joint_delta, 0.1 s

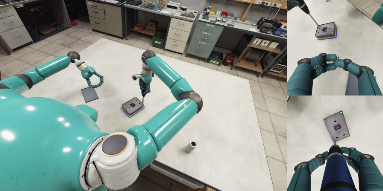R joints 86 49 -61 92 85 -95 15, 511 -137 949, 2 2 -100, 71 71 2, 27, tips 0 -23 145, 12 21 146, -12 21 146. L joints 42 52 -22 99 95 -80 5, 461 164 893, -1 -67 -74, -87 37 -33, 0, tips 0 5 129, 12 -4 130, -12 -3 130. Torso joints 467. Base. Camera -33 -307 1530, 64 20 -74, 38 -92 8

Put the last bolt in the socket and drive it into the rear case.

R501500501500501499500485t500531485i500477491m500475489 L498484508487526517656500t500497498i500502498m500502499 B500500500
